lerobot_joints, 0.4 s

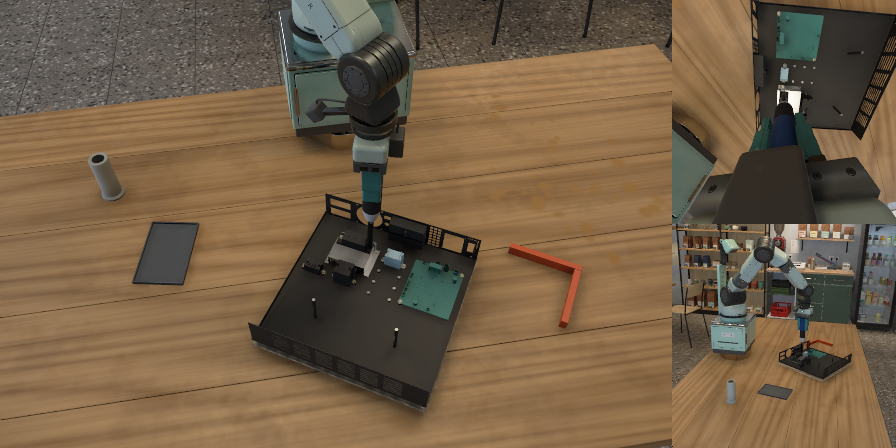R joints 41 40 53 119 -45 44 -31, 411 -20 212, 0 2 -100, 95 -30 -1, 32. Camera 1050 -164 892, -64 8 -76, 15 99 -2
{"j1.pos": 40.9, "j2.pos": 39.7, "j3.pos": 53.5, "j4.pos": 119.5, "j5.pos": -45.3, "j6.pos": 43.5, "j7.pos": -31.3, "grip.pos": 34}

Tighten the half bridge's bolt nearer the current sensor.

{"j1.pos": 41.1, "j2.pos": 39.3, "j3.pos": 53.5, "j4.pos": 120.0, "j5.pos": -45.5, "j6.pos": 42.6, "j7.pos": -31.0, "grip.pos": 24}
